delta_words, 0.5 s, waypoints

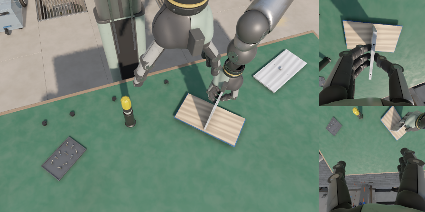R 38 340 271, 0 100 0, 95 0 33, 126, tips 0 -75 145, 23 74 147, 0 74 147, -23 74 147. L 230 680 423, 0 100 0, 88 -1 -48, 1, tips 0 10 145, 23 -9 146, 0 -9 146, -23 -9 146. Base. Camera 1634, 2 87 49, 100 -2 0

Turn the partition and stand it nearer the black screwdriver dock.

R down 1 near 1 L left 24 up 9 near 15 ccw 25 close 1t500485493i500508496m500507497r500508496
